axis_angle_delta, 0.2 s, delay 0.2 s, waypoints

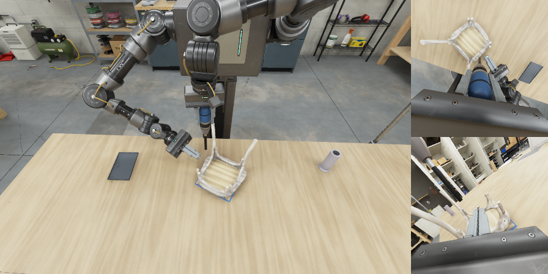R 463 -84 112, 57 82 -5, 76 -55 -34, 2. L 460 -47 302, -1 0 -100, 15 -99 0, 35. Base. Camera 910 -15 713, -67 -5 -74, -5 100 -2

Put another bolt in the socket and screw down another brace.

right position: 0.0 3.2 0.8; rotation: -0.15 -0.99 -0.02 21.4; gripper: 0.0
left position: -0.1 0.1 0.1; rotation: -0.82 -0.48 -0.32 0.6; gripper: 0.0
base: 0.0 0.0 0.1
